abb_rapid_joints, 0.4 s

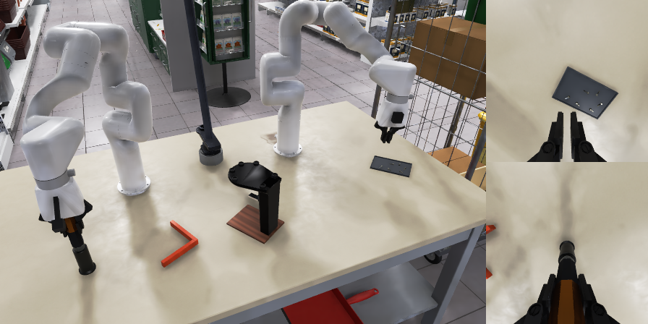R joints -44 -9 17 136 3 53 -26, 421 -513 174, 0 0 -100, -6 -100 0, 30. L joints 16 -14 -65 139 -13 50 -60, 315 622 135, 0 -6 -100, 36 93 -6, 10. Camera 1282 -328 856, -78 29 -55, 36 93 -3
T_ROB_R: MoveAbsJ [-44.1,-8.9,16.8,135.6,3.3,53.0,-26.1], vmax, fine, tool0;
T_ROB_R: g_MoveTo 30.5;
T_ROB_L: MoveAbsJ [15.6,-13.8,-64.6,139.2,-13.0,50.3,-60.3], vmax, fine, tool0;
T_ROB_L: g_MoveTo 9.7;

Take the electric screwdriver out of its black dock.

T_ROB_R: MoveAbsJ [-44.1,-8.8,16.8,135.5,3.3,53.1,-26.0], vmax, fine, tool0;
T_ROB_R: g_MoveTo 20.4;
T_ROB_L: MoveAbsJ [20.3,1.0,-74.2,138.4,1.4,41.5,-71.1], vmax, fine, tool0;
T_ROB_L: g_MoveTo 9.9;
